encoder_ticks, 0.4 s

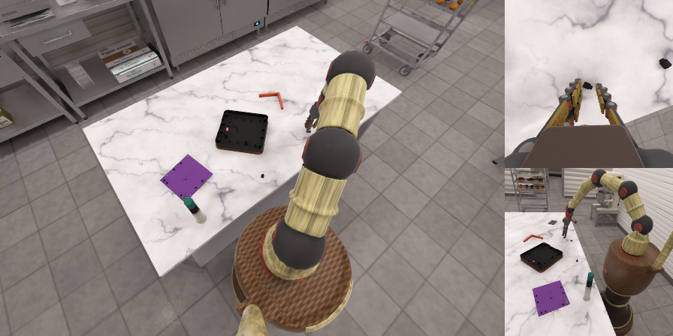R joints 58 44 29 70 12 30 -46, 432 -590 55, 16 -7 -98, -37 -93 0, 30. Torso joints 269. Base. Camera 28 142 983, 38 -30 -88, -62 -78 0
2709,2543,2374,2840,2184,2392,1523,30,269,0,0,2048

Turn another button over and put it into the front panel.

2692,2536,2370,2859,2118,2365,1800,30,269,0,0,2048
